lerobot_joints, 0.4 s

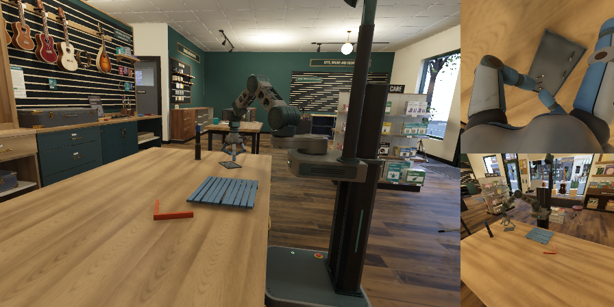R joints -22 73 46 90 0 45 -61, 487 -275 47, -1 1 -100, 98 18 -1, 14, tips 0 -16 127, 124 0 138, 0 16 127, -124 0 138. Torso joints 580. Base. Camera 289 1224 398, 14 -97 -21, -99 -15 4
{"j1.pos": -22.4, "j2.pos": 73.3, "j3.pos": 45.9, "j4.pos": 89.8, "j5.pos": 0.0, "j6.pos": 44.9, "j7.pos": -61.2, "grip.pos": 9, "thumb_x.pos": 0.0, "thumb_y.pos": -16.3, "thumb_z.pos": 127.1, "index_x.pos": 123.8, "index_y.pos": 0.0, "index_z.pos": 138.1, "middle_x.pos": 0.0, "middle_y.pos": 16.4, "middle_z.pos": 127.1, "ring_x.pos": -124.1, "ring_y.pos": 0.0, "ring_z.pos": 138.1, "t1.pos": 580.0, "forward.pos": 0.0, "left.pos": 0.0, "turn_left.pos": 0.0}

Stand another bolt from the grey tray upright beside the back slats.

{"j1.pos": -20.1, "j2.pos": 71.2, "j3.pos": 49.6, "j4.pos": 86.9, "j5.pos": 0.1, "j6.pos": 43.5, "j7.pos": -62.1, "grip.pos": 8, "thumb_x.pos": 0.0, "thumb_y.pos": -16.4, "thumb_z.pos": 127.1, "index_x.pos": 123.0, "index_y.pos": 0.0, "index_z.pos": 138.9, "middle_x.pos": 0.0, "middle_y.pos": 16.5, "middle_z.pos": 127.1, "ring_x.pos": -123.7, "ring_y.pos": 0.0, "ring_z.pos": 138.9, "t1.pos": 580.0, "forward.pos": 0.0, "left.pos": 0.0, "turn_left.pos": 0.0}
